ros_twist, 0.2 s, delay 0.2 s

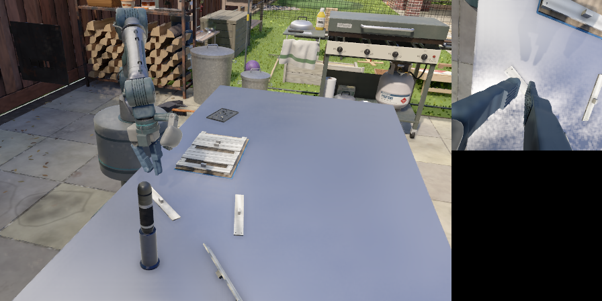R 384 -563 83, 15 0 -99, 99 -3 15, 14. Base. Camera 823 -1482 668, -21 87 -45, 97 25 4

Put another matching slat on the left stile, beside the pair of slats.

twist: {linear: {x: 0.021, y: -0.021, z: -0.015}, angular: {x: 0.03, y: -0.20, z: 0.69}}
gripper: {position: 0.014}
cmd_vel: {linear: {x: 0.000, y: 0.000}, angular: {z: 0.00}}
